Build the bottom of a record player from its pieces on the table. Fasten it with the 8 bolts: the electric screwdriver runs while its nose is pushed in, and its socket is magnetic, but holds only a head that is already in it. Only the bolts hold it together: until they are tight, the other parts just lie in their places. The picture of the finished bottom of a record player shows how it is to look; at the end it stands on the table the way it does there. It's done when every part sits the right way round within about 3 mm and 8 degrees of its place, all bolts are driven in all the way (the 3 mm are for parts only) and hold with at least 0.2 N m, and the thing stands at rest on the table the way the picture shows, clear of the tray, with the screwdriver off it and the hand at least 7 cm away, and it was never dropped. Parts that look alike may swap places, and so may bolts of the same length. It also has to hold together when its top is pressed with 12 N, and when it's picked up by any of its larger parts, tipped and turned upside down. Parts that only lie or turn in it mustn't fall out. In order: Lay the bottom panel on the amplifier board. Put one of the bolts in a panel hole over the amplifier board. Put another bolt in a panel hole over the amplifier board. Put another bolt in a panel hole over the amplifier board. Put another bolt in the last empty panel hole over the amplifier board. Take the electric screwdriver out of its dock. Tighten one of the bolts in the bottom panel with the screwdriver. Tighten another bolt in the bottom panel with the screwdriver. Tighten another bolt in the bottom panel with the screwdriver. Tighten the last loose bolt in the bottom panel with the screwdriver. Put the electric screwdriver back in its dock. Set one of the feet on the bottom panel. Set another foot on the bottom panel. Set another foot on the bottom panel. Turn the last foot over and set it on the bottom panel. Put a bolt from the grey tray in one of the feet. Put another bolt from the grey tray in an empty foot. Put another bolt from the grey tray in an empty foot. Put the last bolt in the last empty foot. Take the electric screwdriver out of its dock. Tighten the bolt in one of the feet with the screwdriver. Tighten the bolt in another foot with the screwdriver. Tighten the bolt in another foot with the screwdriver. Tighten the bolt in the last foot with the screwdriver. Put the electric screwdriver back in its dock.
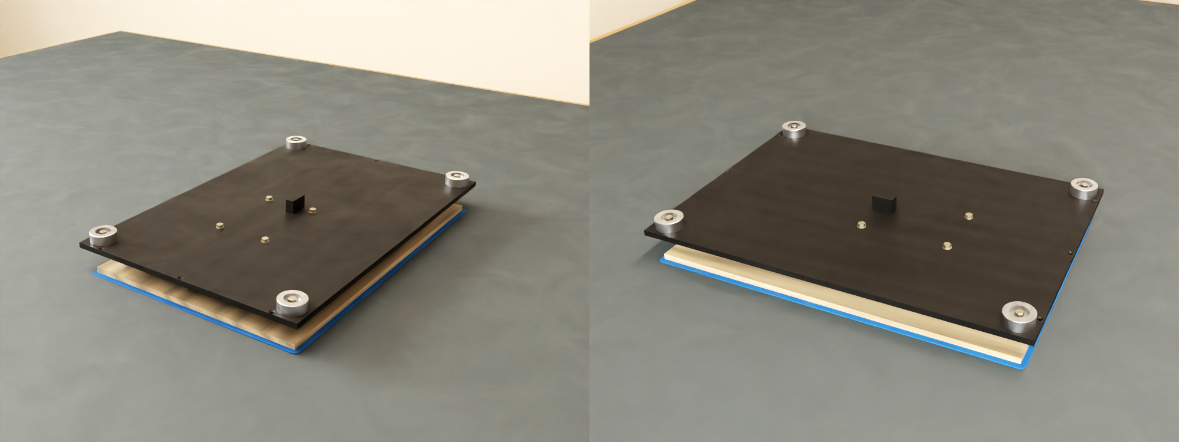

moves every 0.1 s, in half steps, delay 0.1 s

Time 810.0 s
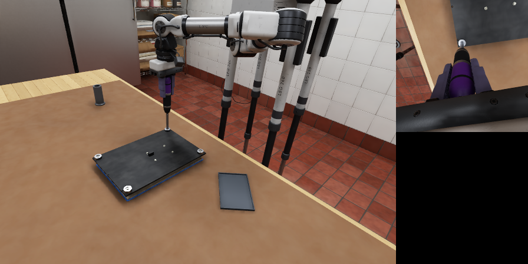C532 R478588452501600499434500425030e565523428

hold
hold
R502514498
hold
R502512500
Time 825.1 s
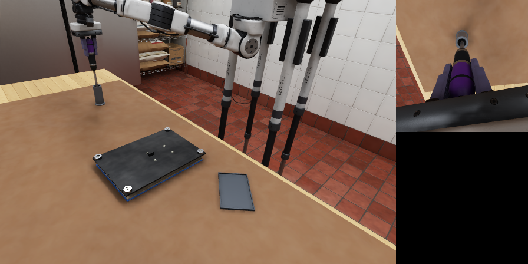C532 R387575518501600499434500425030e470528487

R502564500
R502560498
R502554496
R498544498e500514494
R500528500
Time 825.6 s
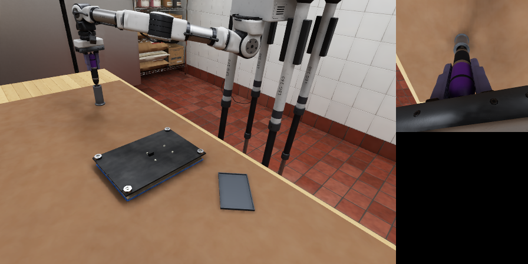C532 R387591518501600499434500425030e470535483

R500514500500500500518
R500506498
hold
hold
hold
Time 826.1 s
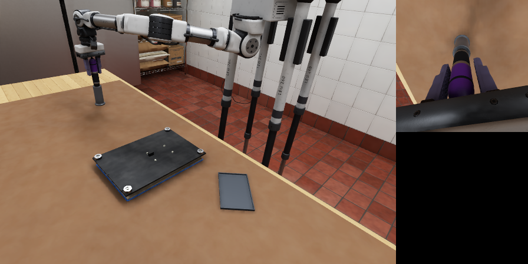C532 R387595518501600500434501425046e470536483

hold
hold
hold
hold
R500500500
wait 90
R500496500
R500490500
R500470502
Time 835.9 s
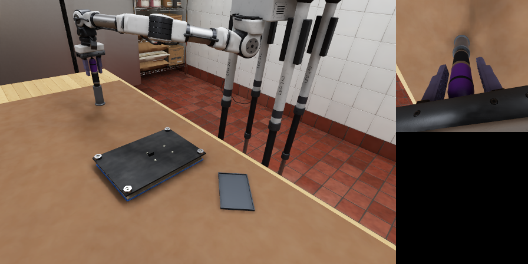C532 R387595518501600500434500425048e470536483

R502446504
R502428502
R500424498
R498426498
R500428500
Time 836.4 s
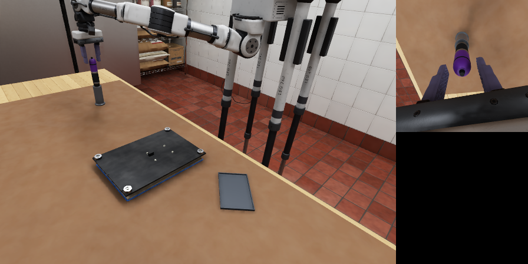C532 R387579518501600500434500425048e470530485

R502442502
R500462500
R500482498
hold
hold
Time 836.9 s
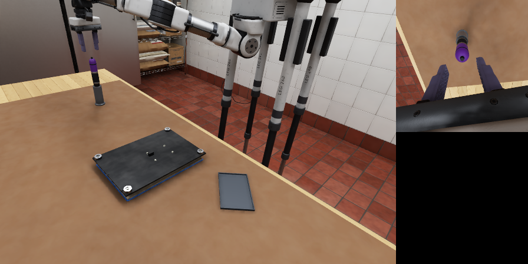C532 R387568518501600500434500425048e471524489

hold
hold
hold
hold
hold
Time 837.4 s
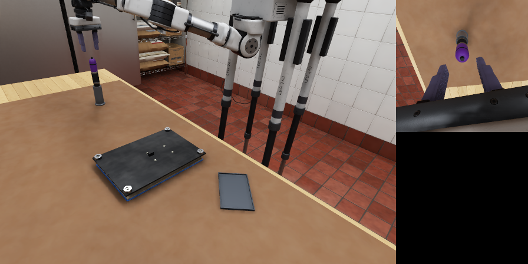C532 R387568518501600500434500425048e471524489

hold
hold
hold
hold
hold
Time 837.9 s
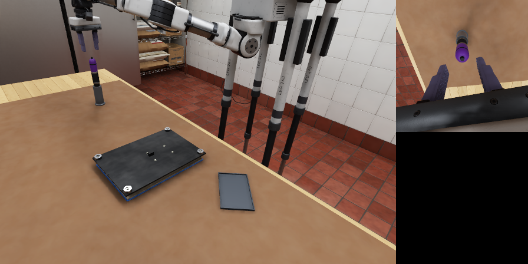C532 R387568518501600500434500425048e471524489

done
